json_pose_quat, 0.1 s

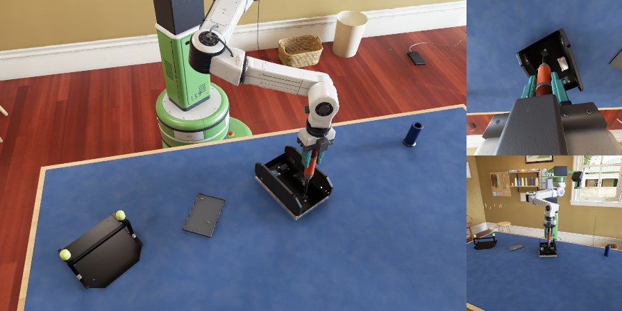R 831 -196 941, 6 -5 -100, -37 -93 2, 30. Base. Camera 1223 -874 1819, -49 44 -75, 67 74 0
{"arm": {"position": [0.831, -0.196, 0.941], "rotation": [0.017, 0.981, -0.190, 0.032], "gripper": 0.030}, "base": [0.000, 0.000, 0.000]}

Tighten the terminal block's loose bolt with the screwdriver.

{"arm": {"position": [0.831, -0.196, 0.940], "gripper": 0.000}}
